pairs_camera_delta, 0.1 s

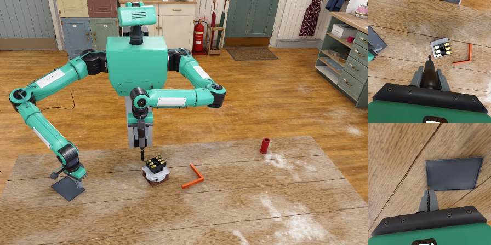R -511 304 1445, 3 78 63, -86 -30 42, 3. L -197 64 1365, -4 81 59, 99 -6 15, 34. Base. Camera 1166, 5 -81 -58

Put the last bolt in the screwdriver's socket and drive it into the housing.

R: position x=+29 y=-7 z=+1 rotation rx=+3.3 ry=-9.3 rz=-17.2 grip=-3 | L: position x=-24 y=+13 z=-10 rotation rx=-0.3 ry=-0.6 rz=+0.0 grip=-10 | base forward=+0 left=+0 turn_left=+0.0
